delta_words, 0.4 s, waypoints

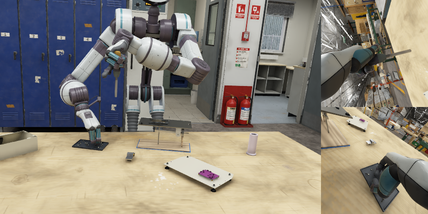R -286 525 1312, 11 99 6, 48 0 -88, 0, tips 24 43 133, 27 74 135, 9 54 93. L -127 135 1171, 63 42 -66, 71 5 70, 0, tips 85 -118 98, 31 -41 87, 8 -44 69. Base. Camera 532, 2 24 97, 100 -6 0

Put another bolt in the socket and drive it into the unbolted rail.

R right 5 up 2 near 6 tipaway 0 close 1t500500500i500500500m500500500 L up 1 tipaway 0t499500501i501499494m500496499
